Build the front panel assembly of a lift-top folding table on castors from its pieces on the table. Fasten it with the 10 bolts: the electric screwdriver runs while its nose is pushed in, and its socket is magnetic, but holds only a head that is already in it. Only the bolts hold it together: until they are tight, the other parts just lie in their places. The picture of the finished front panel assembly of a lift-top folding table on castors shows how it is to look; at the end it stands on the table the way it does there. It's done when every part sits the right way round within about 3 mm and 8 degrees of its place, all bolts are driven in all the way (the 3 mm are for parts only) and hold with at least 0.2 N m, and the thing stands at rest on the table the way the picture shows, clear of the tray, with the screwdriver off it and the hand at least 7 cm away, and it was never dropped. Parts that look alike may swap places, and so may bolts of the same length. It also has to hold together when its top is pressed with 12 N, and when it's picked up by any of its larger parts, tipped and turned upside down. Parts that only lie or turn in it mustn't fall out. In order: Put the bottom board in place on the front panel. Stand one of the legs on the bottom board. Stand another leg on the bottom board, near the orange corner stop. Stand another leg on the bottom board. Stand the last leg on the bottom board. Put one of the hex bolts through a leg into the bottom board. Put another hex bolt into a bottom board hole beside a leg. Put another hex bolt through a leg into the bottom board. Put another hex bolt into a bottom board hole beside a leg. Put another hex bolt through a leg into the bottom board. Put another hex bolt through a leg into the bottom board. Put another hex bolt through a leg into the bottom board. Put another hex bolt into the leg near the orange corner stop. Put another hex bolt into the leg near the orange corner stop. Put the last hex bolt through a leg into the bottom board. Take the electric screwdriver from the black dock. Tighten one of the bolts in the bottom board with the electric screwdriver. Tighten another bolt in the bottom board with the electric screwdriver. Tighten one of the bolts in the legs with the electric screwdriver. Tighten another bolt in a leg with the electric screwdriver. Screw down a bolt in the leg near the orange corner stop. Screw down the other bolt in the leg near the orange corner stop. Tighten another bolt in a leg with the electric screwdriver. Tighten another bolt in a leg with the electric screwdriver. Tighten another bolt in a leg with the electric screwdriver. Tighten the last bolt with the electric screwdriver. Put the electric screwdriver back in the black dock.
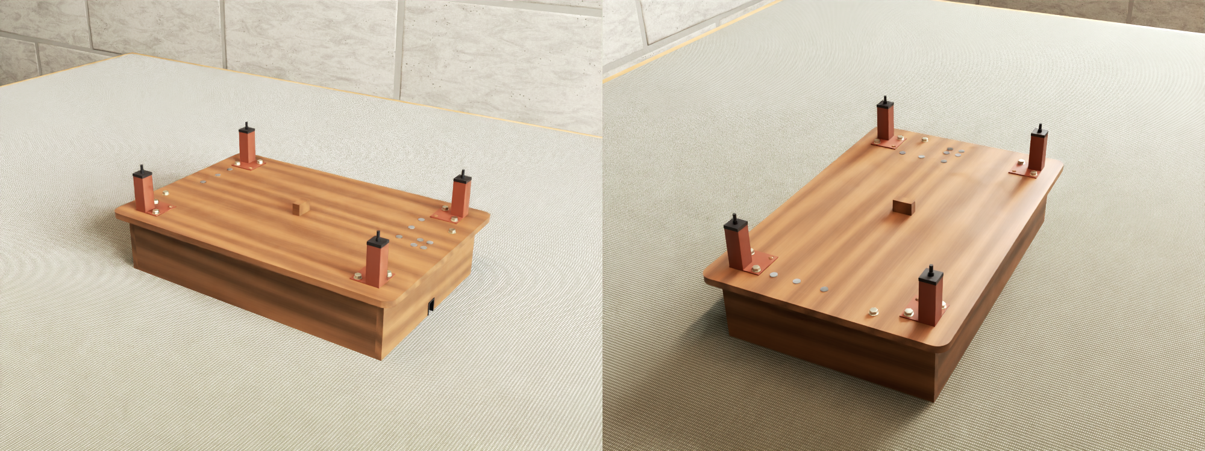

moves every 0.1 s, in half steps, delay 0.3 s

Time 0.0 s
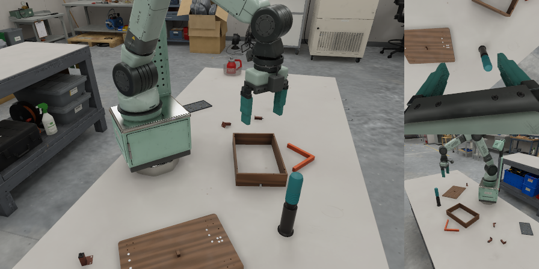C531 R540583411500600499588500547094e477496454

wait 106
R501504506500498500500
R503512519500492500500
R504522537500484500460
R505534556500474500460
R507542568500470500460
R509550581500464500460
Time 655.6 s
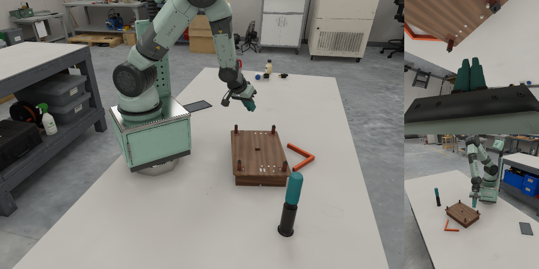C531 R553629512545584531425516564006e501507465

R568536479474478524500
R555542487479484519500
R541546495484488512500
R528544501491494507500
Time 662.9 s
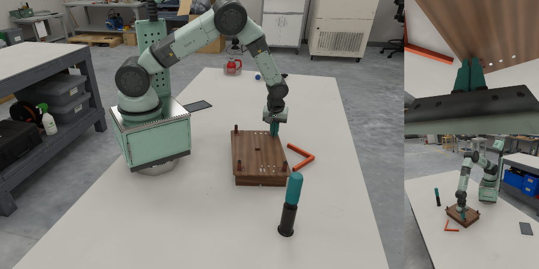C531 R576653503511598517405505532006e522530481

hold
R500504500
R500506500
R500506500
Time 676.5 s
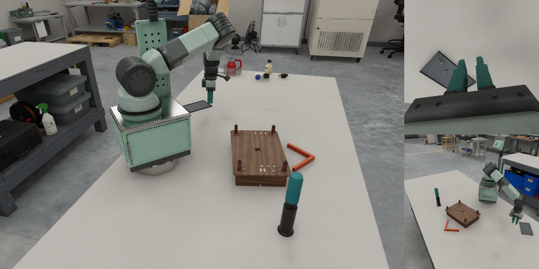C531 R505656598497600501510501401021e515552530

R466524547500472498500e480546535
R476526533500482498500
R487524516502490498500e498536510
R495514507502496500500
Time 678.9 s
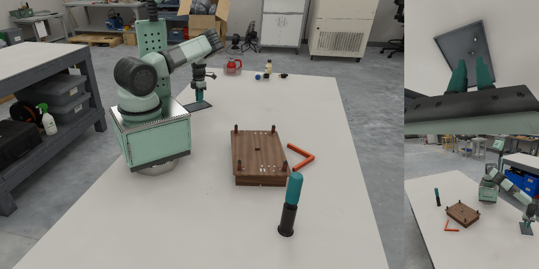C531 R494664614499600501542501409021e508567544

R509524506500494500500
R506518503e502522500
R502512500
hold
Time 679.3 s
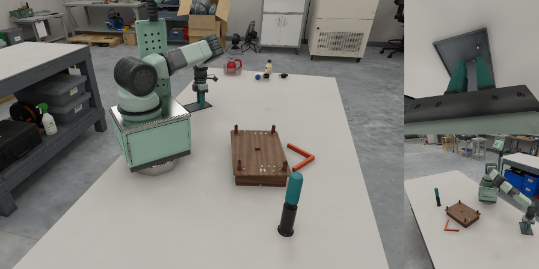C531 R496669616499600500547501412021e508572544

R500502500
R500502500500500500479
hold
hold
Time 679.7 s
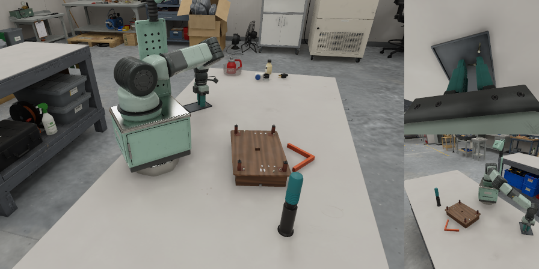C531 R496671616499600501548501412021e508575544

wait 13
R500488498500502500500
R502472498500506500500
R506460489500526500500
R510456475500552500500e520458475
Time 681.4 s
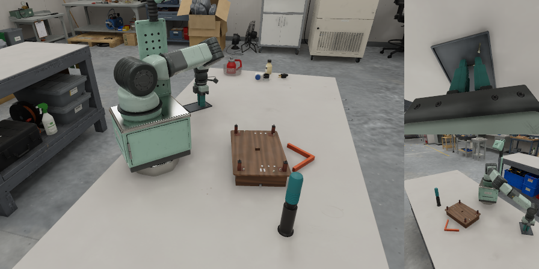C531 R496671616499600501548501412015e508575544

R512466465500574500500
R512486461500586502500
R515498458500592502500
R517500456500596500500e514470476
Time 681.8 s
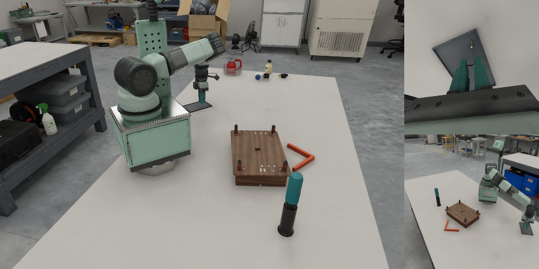C531 R498663613500600501528501404015e511568541

R515500460498592500500
R515500458498592500500
R515502458500592500500
R517502458500592500500
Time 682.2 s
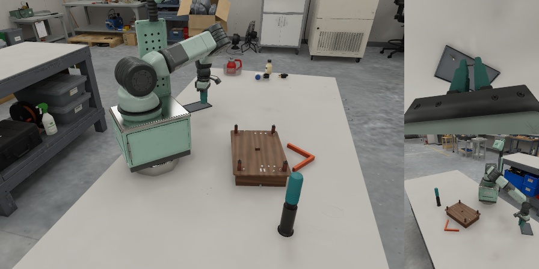C531 R501662603500600502452502412015e514558534

R517502456500594500500e503472482
R515502456500594502500
R513502458500592502500
R515500458498592500500
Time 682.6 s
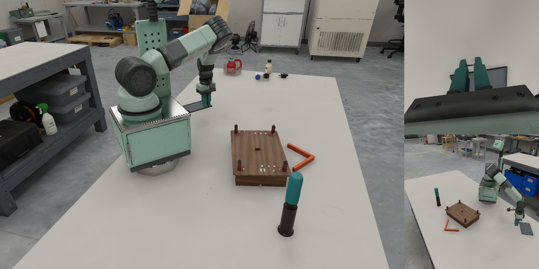C531 R505662593501600501406502465015e515550530

R515502458498594500500
R515502458500594500500
R515502458500594500500
R515500456500594500500
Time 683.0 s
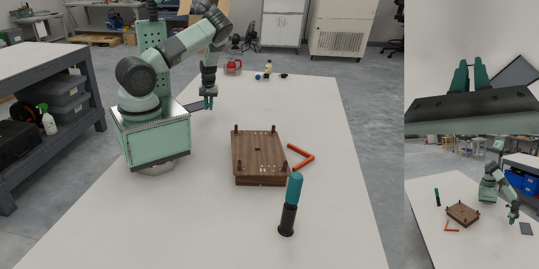C531 R508662584501600500406501534015e513543528

R515500458500592500500e491476492
R515502458500594500500
R515502458500594500500
R513500458500594500500
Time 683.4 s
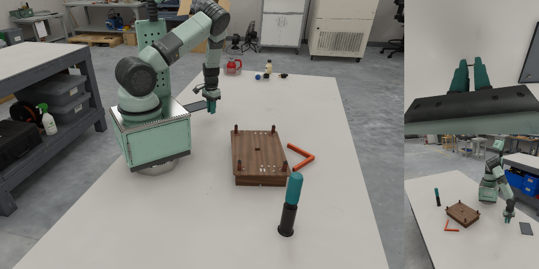C531 R511663574501600500452501588015e510537527

R515500458500592500500
R515502458500592500500
R515502458500590500500
R515500460500590500500
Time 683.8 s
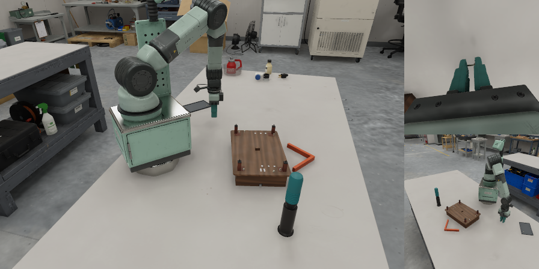C531 R514663565500600499522501598015e507532527

R512502461500584500500
R512504463500578500500
R511508469500564500500
R510512473500558500500
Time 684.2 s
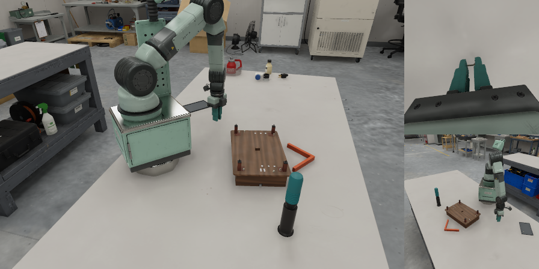C531 R517663556500600499580501561015e504529528

R507522479500546500500
R505530485500534500500
R504530488500522500500
R503524496
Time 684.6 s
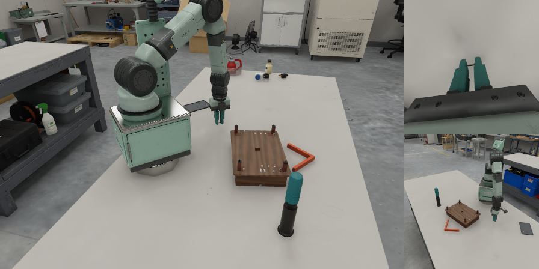C531 R520666549499600500599501516015e505530528

R500516500500502500500
hold
hold
hold
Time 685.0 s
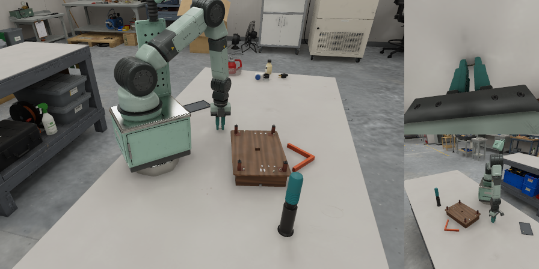C531 R520672547499600500600501503015e506535530

hold
hold
hold
R500500500500500500515
R500500500500500500505
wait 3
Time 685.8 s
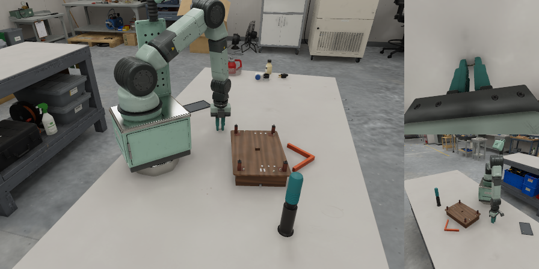C531 R520672547499600500600501503018e506535530

hold
R500498500
R500486500504494501500
R498472500512484502500
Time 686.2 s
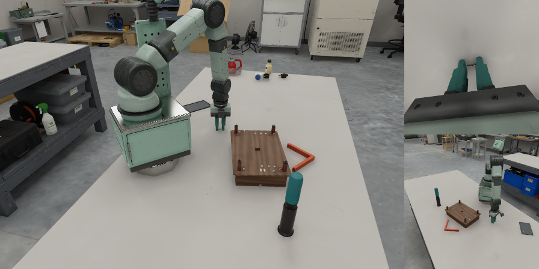C531 R520672547499600500600501503020e506535530

R496476499526466504500
R496490501539448508500
R495496503542442515500
R498494502541444519500e588570320
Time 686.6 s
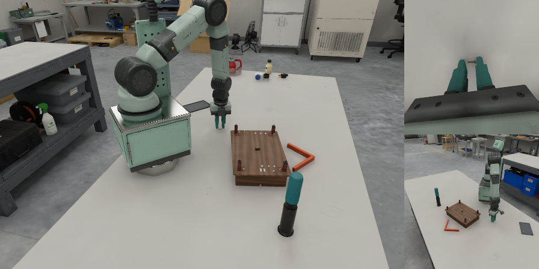C531 R520668548498600507599501513020e508532526

R500494502541444523500
R499494504540438531500e554628341
R504494503539434537500
R504496501536434542500
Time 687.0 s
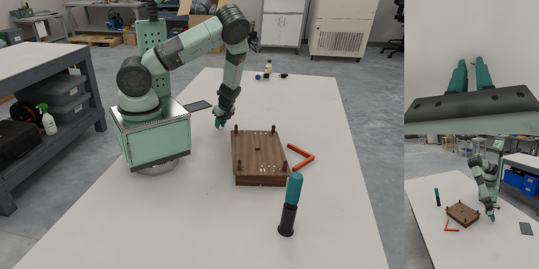C531 R519667548474591534582502558020e529545484

R504500499529434545500
R502504498523438546500
R500506500515442543500
R500508500508452536500
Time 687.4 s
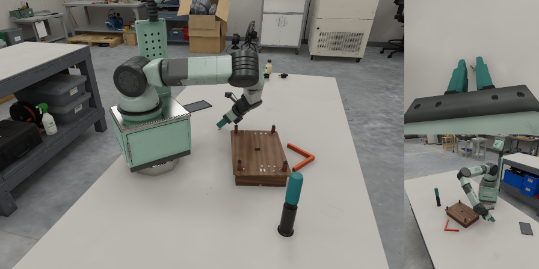C531 R520666548438571534549501587020e534569468

R500508502503462529500
R500506502501472520500
R498504502500482514500
R498504500499490508500
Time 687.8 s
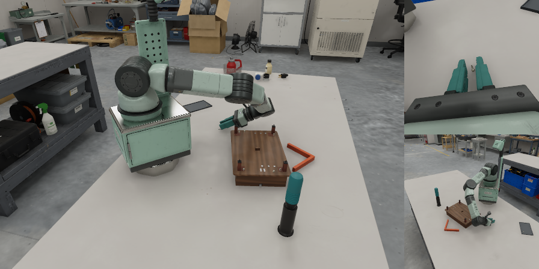C531 R521667547412546510511499599020e533592485

R500504500497494504500
R500502500498496502500
R500502500500498502500
hold
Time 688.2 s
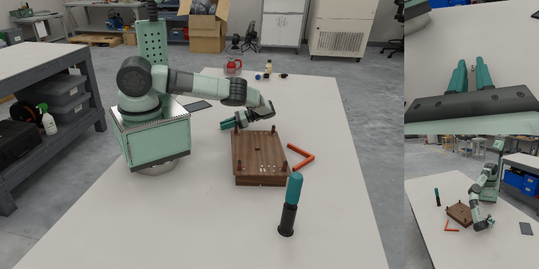C531 R521667547407537499498500600020e530601498

hold
hold
hold
hold
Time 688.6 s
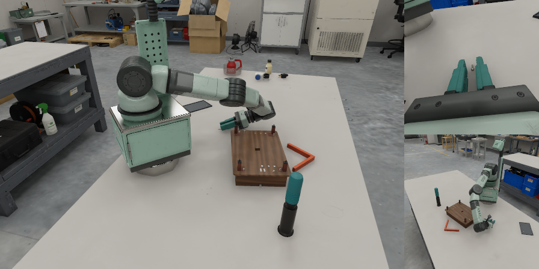C531 R521668547407536498498500600020e529602499

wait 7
R496500499500498500500
R492502499
R494504499500498500500
R498504500
R500504500
hold
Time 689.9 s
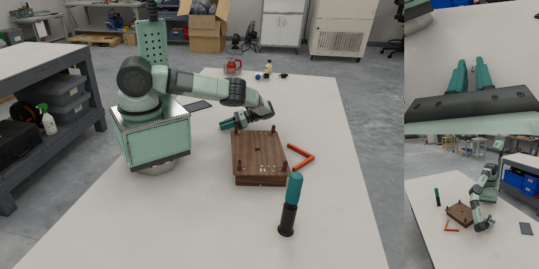C531 R520668547407536497497500600020e529602499

R500502500
R500504500
R500500500
hold
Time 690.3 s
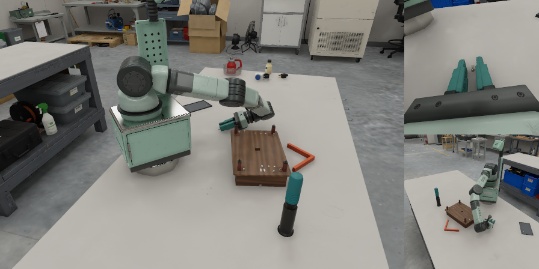C531 R520669547407536496496500600020e529603499

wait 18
R500500500500500500480
hold
hold
hold
hold
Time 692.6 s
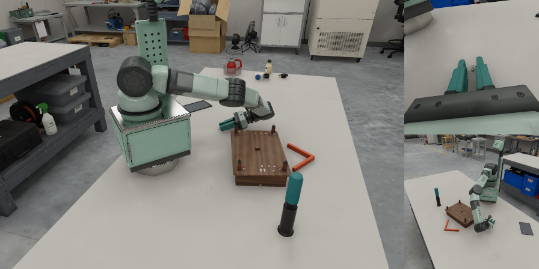C531 R520669547407536496496500600020e529602499

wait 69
R500498500
R500484500
R502466498500500498500
R511450494502502490500
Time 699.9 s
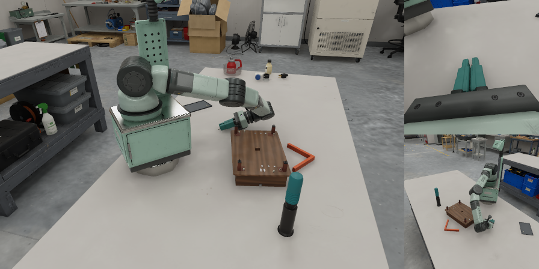C531 R520669547407536496496500600006e529602499

R523442485501506480500
R537452474501512468500
R551470462501516456500
R560480457500518449500e505402420
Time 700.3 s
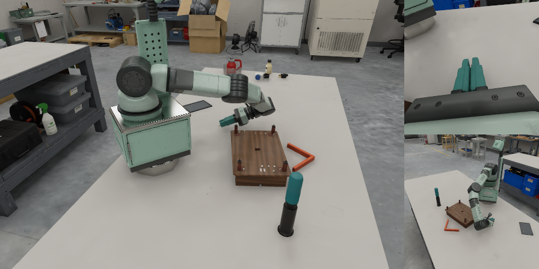C531 R522660546409541498497499600006e533590492

R564480456498518447500
R564478456497518447500
R566478456495518446500
R566478454492518448500e475406457
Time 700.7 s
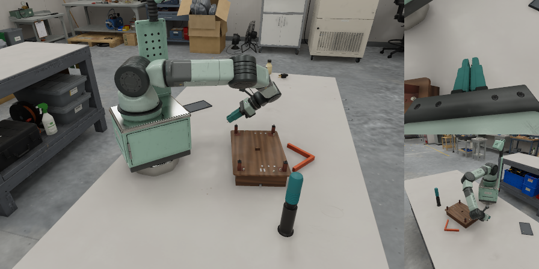C531 R531654539425566506507499600006e535573479

R564476454492516448500
R564476454490516448500
R566474454490516450500
R562474455489514454500
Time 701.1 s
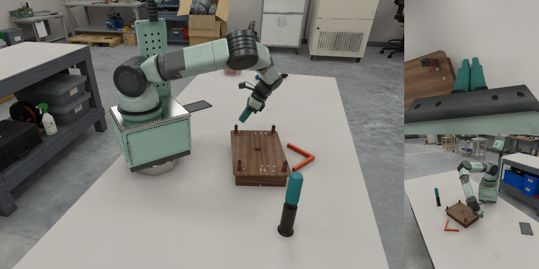C531 R547649528463592511522497598006e529547466

R555478458489514458500
R548494465488512464500e476456533
R541514470491508470500
R530530480495506481500
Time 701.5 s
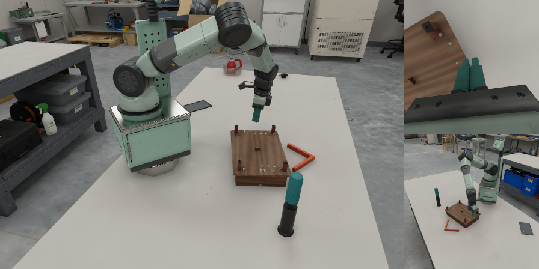C531 R561643518500600505531495595006e521529468

R516536490497504491500
R509532493
R505522497
R502512498
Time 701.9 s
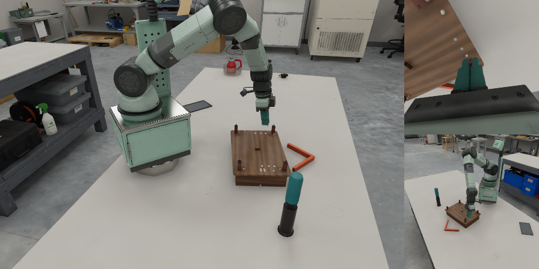C531 R568646512518598500536494593006e520527473

R502506500
R502504500
R500504500
hold
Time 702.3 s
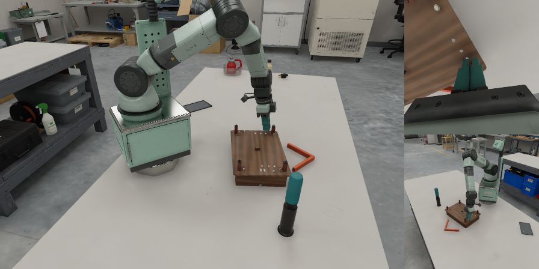C531 R570651511519598499536494593006e522530476

hold
hold
hold
hold
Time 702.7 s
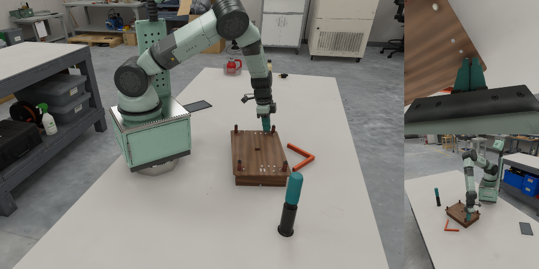C531 R570652511519598499536494593006e522531476

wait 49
R500502498
hold
R500504498
R500504500
R500504500
hold
R500502500
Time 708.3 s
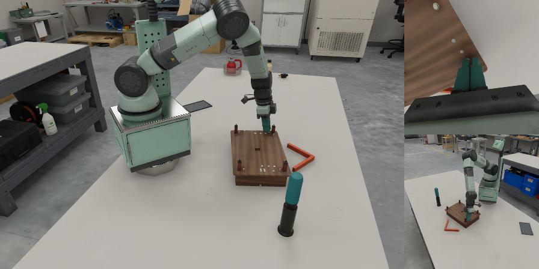C531 R570653511519598499536494593006e523531476

R500502500
R500504500
hold
R500504500
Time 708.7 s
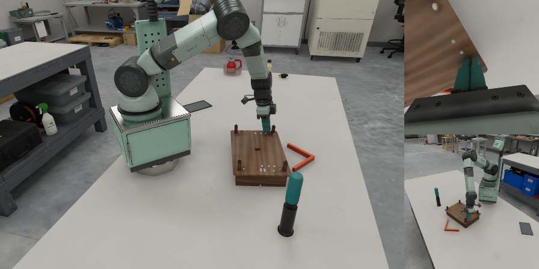C531 R570653511519598499536494593006e523532476

R500504500
R500506500
hold
R500504500
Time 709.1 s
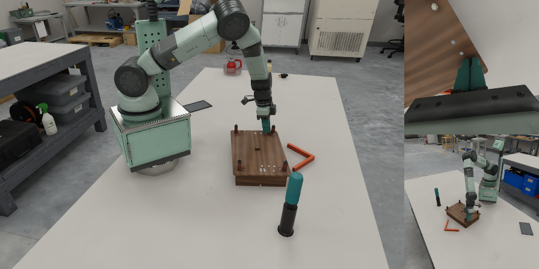C531 R570654511519598499536494593006e523532476

R500504500
hold
hold
hold
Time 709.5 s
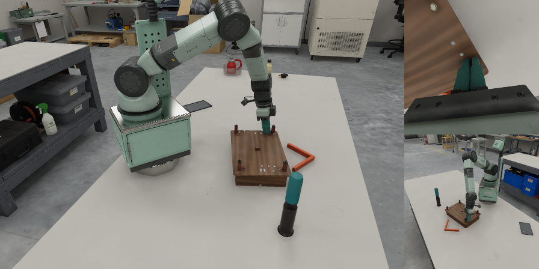C531 R570655511519598499536494593006e523533477

hold
hold
hold
hold
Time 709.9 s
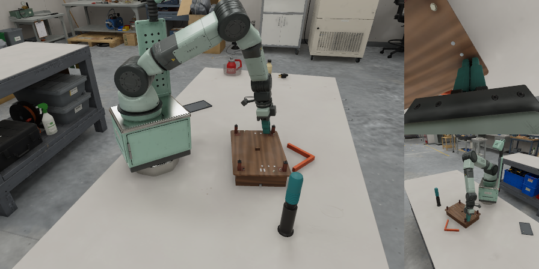C531 R570655511519598499536494593006e524533477

hold
hold
hold
hold
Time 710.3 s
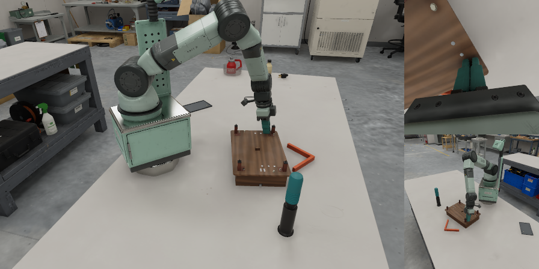C531 R570655511519598499536494593006e523533477

R500502502
hold
hold
hold
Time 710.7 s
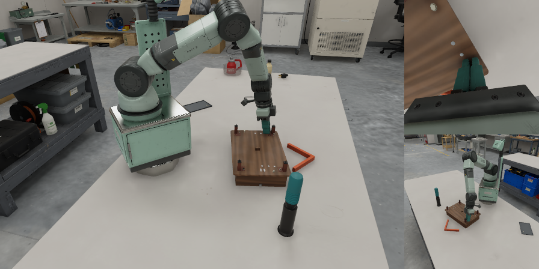C531 R570655511519598499536494593006e524533477

hold
R498502500
R500502500
hold
